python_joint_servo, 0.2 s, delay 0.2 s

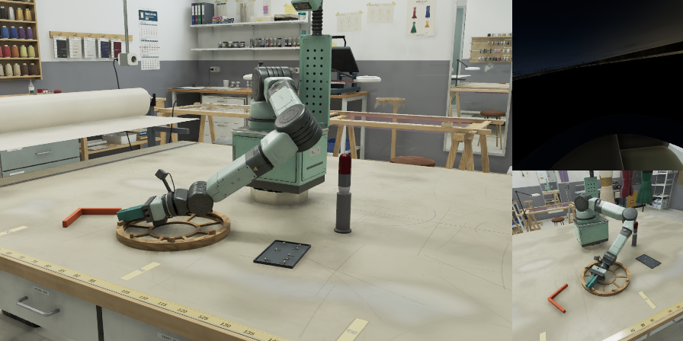R joints -47 102 -51 102 -87 21 17, 511 -206 40, 50 -84 -23, 86 51 0, 6. Camera 1460 827 465, -83 -52 -22, -53 85 0
arm.servo_j([-0.813, 1.772, -0.898, 1.781, -1.518, 0.374, 0.301])
arm.gripper.move(0.006)

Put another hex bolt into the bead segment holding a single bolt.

arm.servo_j([-0.812, 1.773, -0.897, 1.778, -1.516, 0.376, 0.300])
arm.gripper.move(0.021)
